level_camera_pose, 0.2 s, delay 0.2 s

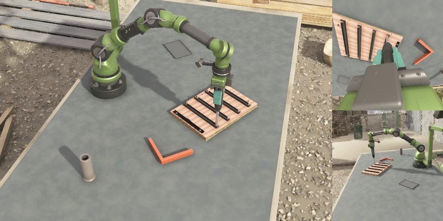R 183 1033 1239, -1 100 1, -36 1 -93, 30. Camera 1203, -1 66 75, 100 2 0
R546758560499600501464501407030

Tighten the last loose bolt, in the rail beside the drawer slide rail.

R546757560499600501466501406000
